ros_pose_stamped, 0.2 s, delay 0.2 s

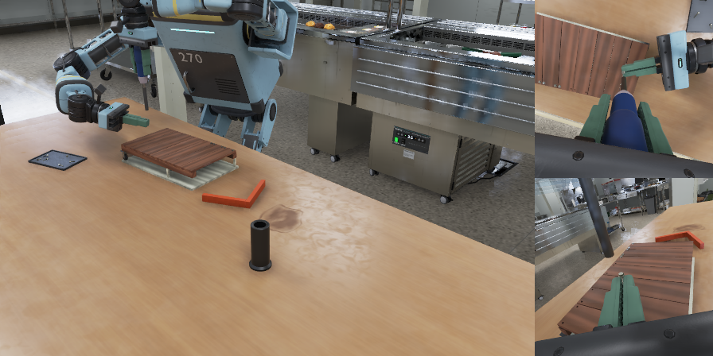R 478 7 118, -24 96 -16, 97 24 0, 2. L 470 16 278, 0 0 -100, -22 -98 0, 34. Base. Camera 1590 935 619, -81 -38 -44, -42 91 0
right_pose: {position: {x: 0.4777, y: 0.0075, z: 0.1180}, orientation: {x: -0.469, y: -0.600, z: -0.398, w: 0.512}}
right_gripper: {position: 0.0020}
left_pose: {position: {x: 0.4700, y: 0.0162, z: 0.2776}, orientation: {x: -0.994, y: 0.110, z: -0.001, w: 0.000}}
left_gripper: {position: 0.0340}
base: {forward: 0.0000, left: 0.0000, turn_left: 0.000}

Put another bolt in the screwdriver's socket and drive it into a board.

right_pose: {position: {x: 0.4776, y: 0.0073, z: 0.1180}, orientation: {x: -0.469, y: -0.600, z: -0.398, w: 0.512}}
right_gripper: {position: 0.0029}
left_pose: {position: {x: 0.4731, y: 0.0165, z: 0.2713}, orientation: {x: -0.994, y: 0.110, z: -0.001, w: 0.000}}
left_gripper: {position: 0.0201}
base: {forward: 0.0001, left: 0.0002, turn_left: 0.000}
